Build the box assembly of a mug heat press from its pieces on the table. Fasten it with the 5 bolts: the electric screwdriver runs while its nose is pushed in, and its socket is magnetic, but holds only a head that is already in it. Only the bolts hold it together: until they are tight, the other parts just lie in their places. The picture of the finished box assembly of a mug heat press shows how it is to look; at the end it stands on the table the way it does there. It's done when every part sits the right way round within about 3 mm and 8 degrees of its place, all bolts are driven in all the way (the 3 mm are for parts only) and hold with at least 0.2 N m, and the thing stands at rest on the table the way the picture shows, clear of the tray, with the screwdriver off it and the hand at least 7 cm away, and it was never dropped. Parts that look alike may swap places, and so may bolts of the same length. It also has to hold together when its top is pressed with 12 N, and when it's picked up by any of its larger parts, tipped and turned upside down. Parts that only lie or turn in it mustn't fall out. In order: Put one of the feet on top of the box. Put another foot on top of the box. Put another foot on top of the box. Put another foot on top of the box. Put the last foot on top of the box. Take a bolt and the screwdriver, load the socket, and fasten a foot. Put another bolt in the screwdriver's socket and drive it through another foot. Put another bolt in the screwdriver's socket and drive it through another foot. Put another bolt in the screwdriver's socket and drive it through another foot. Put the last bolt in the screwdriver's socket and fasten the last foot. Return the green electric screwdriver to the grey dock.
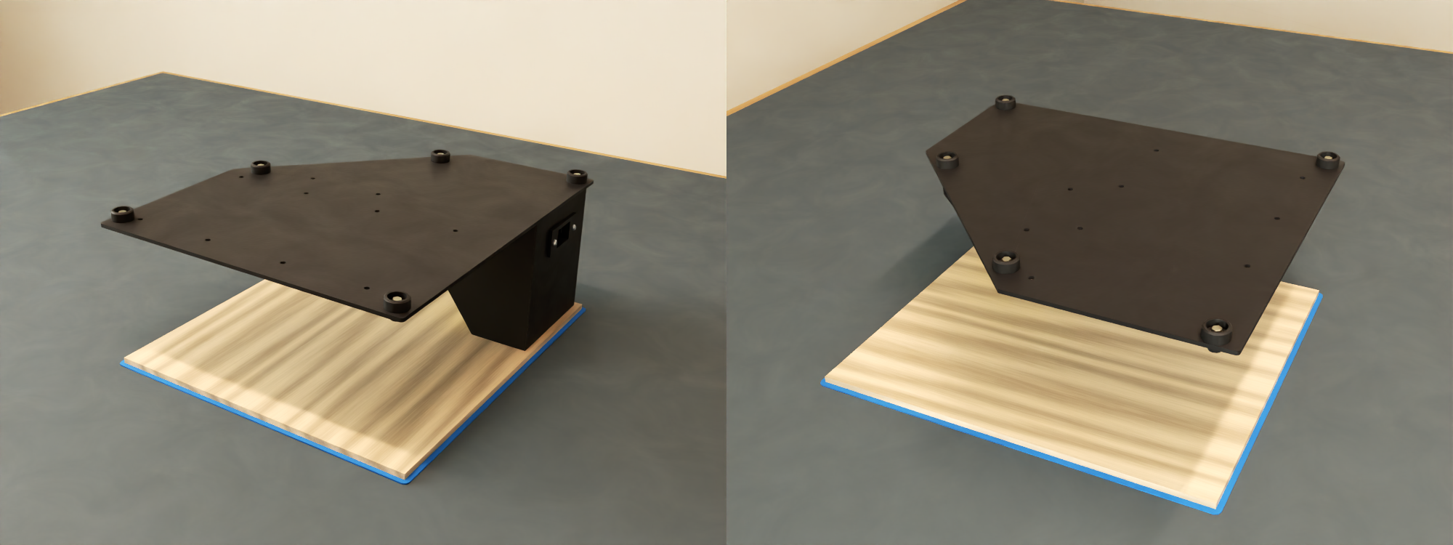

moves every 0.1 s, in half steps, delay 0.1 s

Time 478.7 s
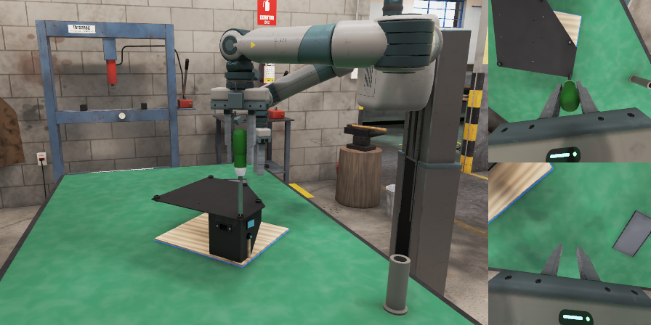C514 R511599602500600500472500596036e525531686 L495557475500600501597500475036e571491435

hold
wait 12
L501498504
hold
L502500504
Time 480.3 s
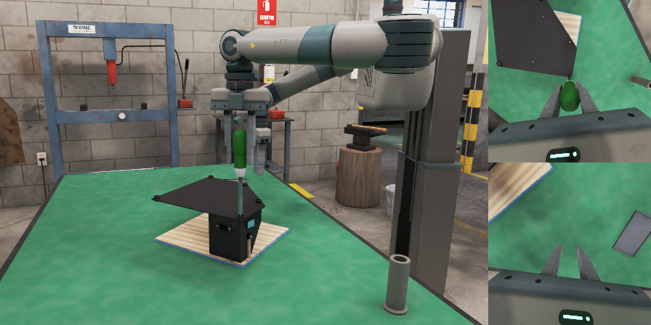C514 R511599602500600500472500596036e525531686 L495558475500600501597500475036e571491435

L502500502
hold
hold
L502498502
hold
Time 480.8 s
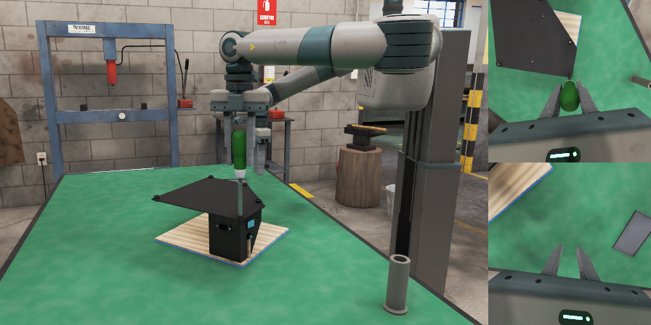C514 R511599602500600500472500596036e525531686 L495558475500600501597500475036e571491435

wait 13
L502500502
L502502502
L502506502
hold
